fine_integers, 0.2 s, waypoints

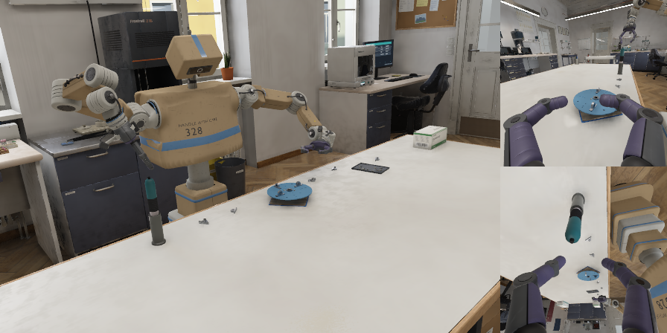R 350 -396 276, 10 43 -90, -97 25 1, 56, tips 0 -36 146, 0 36 146. L 398 333 147, 42 -91 0, -91 -42 0, 44, tips 0 30 130, 0 -30 130. Base. Camera 1531 -923 643, -74 60 -31, 64 77 -7
35010,-39633,27644,-16861,21906,4032,5608,0,-3645,14636,0,3623,14603,39830,33336,14709,15168,-9684,15228,4390,0,3032,12979,0,-3017,13045,0,0,0

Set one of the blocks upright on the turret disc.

34971,-39625,27643,-16842,21916,4037,5635,0,-3644,14641,0,3650,14606,39794,33351,14738,15195,-9630,15215,4366,0,3030,12980,0,-3046,13062,3,4635,-5
